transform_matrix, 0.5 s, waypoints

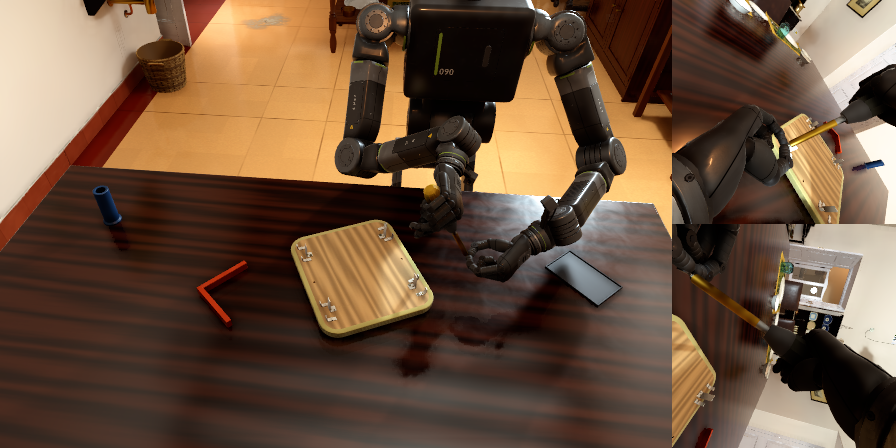R 550 -106 235, 48 -71 -51, 85 51 9, 0, tips 15 55 118, 24 47 125, 5 38 119, -10 39 73, -22 37 70. L 504 8 119, -19 -95 -23, -97 14 20, 0, tips 18 -39 106, 20 -51 108, 7 -44 64, -10 -42 58, -22 -41 52. Base. Camera 1299 -185 943, -73 -8 -68, -11 99 -1
right matrix: -0.201 0.854 0.480 0.550 0.481 0.513 -0.711 -0.106 -0.853 0.088 -0.514 0.235; gripper: 0.000; thumb: 0.015 0.055 0.118; index: 0.024 0.047 0.125; middle: 0.005 0.038 0.119; ring: -0.010 0.039 0.073; little: -0.022 0.037 0.070
left matrix: 0.161 -0.969 -0.189 0.504 -0.265 0.142 -0.954 0.008 0.951 0.203 -0.234 0.119; gripper: 0.000; thumb: 0.018 -0.039 0.106; index: 0.020 -0.051 0.108; middle: 0.007 -0.044 0.064; ring: -0.010 -0.042 0.058; little: -0.022 -0.041 0.052
base: 0.000 0.000 0.000

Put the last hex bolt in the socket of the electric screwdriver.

right matrix: -0.204 0.855 0.478 0.550 0.486 0.512 -0.709 -0.106 -0.850 0.088 -0.519 0.236; thumb: 0.015 0.065 0.113; index: 0.021 0.039 0.120; middle: 0.005 0.038 0.118; ring: -0.010 0.040 0.066; little: -0.021 0.039 0.060
left matrix: 0.161 -0.969 -0.189 0.504 -0.265 0.142 -0.954 0.006 0.951 0.203 -0.234 0.126; thumb: 0.021 -0.062 0.089; index: 0.024 -0.030 0.091; middle: 0.007 -0.045 0.063; ring: -0.010 -0.043 0.056; little: -0.021 -0.041 0.052
